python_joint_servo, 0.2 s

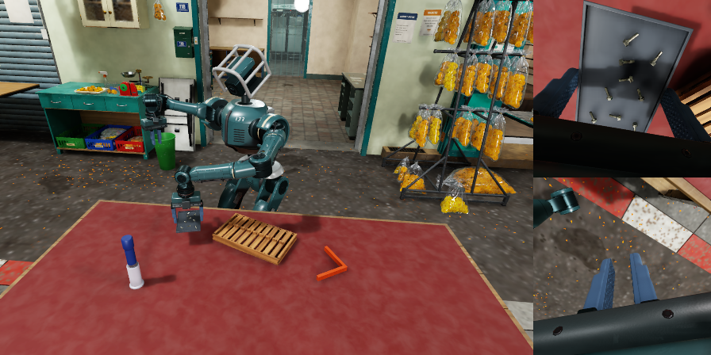R joints 101 58 -80 113 -77 106 -25, 400 -250 1035, 0 0 -100, 99 -13 0, 20. L joints 86 35 -96 84 -93 82 -77, 525 181 846, 0 0 -100, -81 59 0, 96. Torso joints 344. Base. Camera 1109 1148 1625, -65 -60 -47, -69 73 3
right.servo_j([1.764, 1.010, -1.392, 1.967, -1.336, 1.843, -0.441])
right.gripper.move(0.020)
left.servo_j([1.499, 0.610, -1.668, 1.459, -1.615, 1.430, -1.346])
left.gripper.move(0.096)
torso.move(0.344)
base.move(0.000, 0.000, 0.000)

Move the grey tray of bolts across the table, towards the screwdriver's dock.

right.servo_j([1.764, 1.012, -1.392, 1.970, -1.336, 1.842, -0.440])
left.servo_j([1.498, 0.517, -1.661, 1.399, -1.613, 1.439, -1.356])
left.gripper.move(0.086)
